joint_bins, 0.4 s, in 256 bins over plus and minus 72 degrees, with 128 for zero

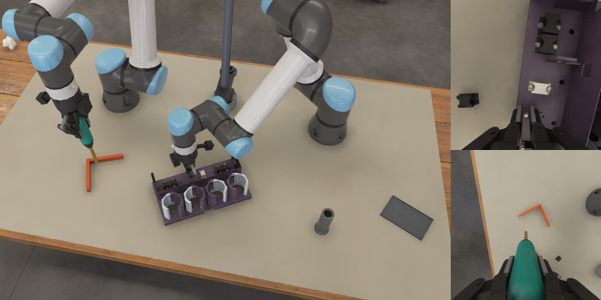R joints -7 -13 103 90 89 -92, 469 -326 1096, 0 2 -100, -100 8 0, 36. L joints 43 24 109 130 90 -9, 374 -50 803, -2 3 -100, 78 63 0, 10. Camera 1122 219 2011, -58 -11 -81, -19 98 0

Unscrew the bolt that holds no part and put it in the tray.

128 128 128 128 128 128 79 128 128 128 128 128 128 30
